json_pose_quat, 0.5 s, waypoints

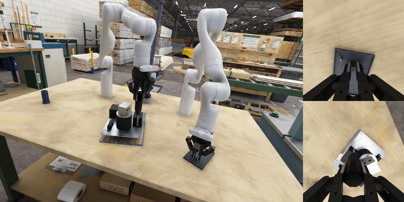R 451 98 229, -2 0 -100, 81 -58 -2, 34. L 524 423 30, 0 0 -100, -26 -97 0, 11. Camera 1110 328 501, -89 -22 -39, -28 95 10
{"right": {"position": [0.451, 0.098, 0.229], "rotation": [0.004, -0.890, -0.456, 0.008], "gripper": 0.034}, "left": {"position": [0.524, 0.423, 0.030], "rotation": [0.001, -0.992, 0.130, 0.001], "gripper": 0.011}}

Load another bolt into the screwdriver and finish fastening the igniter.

{"right": {"position": [0.450, 0.097, 0.223], "rotation": [0.003, -0.890, -0.456, 0.010], "gripper": 0.024}, "left": {"position": [0.507, 0.428, 0.051], "rotation": [0.001, -0.992, 0.130, 0.000], "gripper": 0.014}}
